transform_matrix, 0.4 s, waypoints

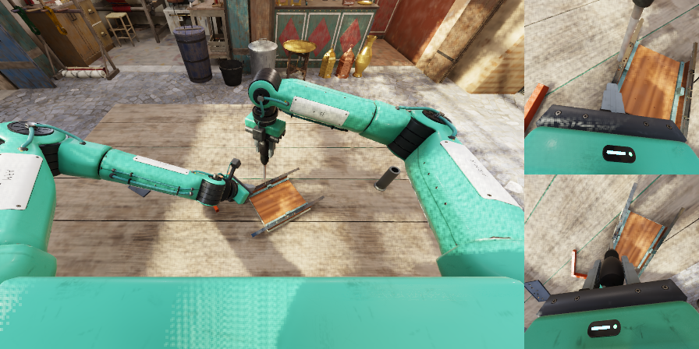R 561 -9 213, -1 -1 -100, -51 -86 1, 37. L 520 42 53, 50 -51 -70, -71 -70 0, 0. Base. Head 0 52. Camera 129 1 640, 61 0 -79, 0 -100 0
right matrix: 0.863 -0.505 -0.007 0.561 -0.505 -0.863 -0.005 -0.009 -0.003 0.008 -1.000 0.213; gripper: 0.037
left matrix: 0.491 -0.711 0.503 0.520 -0.495 -0.703 -0.511 0.042 0.717 0.002 -0.697 0.053; gripper: 0.000
base: 0.000 0.000 0.000
head: 0.000 0.908

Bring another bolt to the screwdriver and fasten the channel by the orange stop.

right matrix: 0.863 -0.505 0.001 0.566 -0.505 -0.863 0.003 -0.005 -0.001 -0.003 -1.000 0.210; gripper: 0.028
left matrix: 0.499 -0.710 0.498 0.520 -0.500 -0.704 -0.504 0.042 0.708 0.002 -0.706 0.046
head: 0.002 0.908
